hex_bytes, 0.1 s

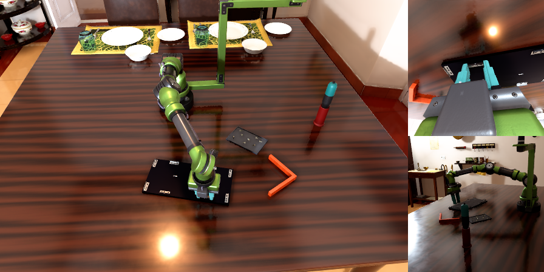R 2 831 562, 3 98 20, -98 0 17, 34. Camera 865, 0 70 71, 100 0 0

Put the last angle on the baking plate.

8067F4826800800800C52
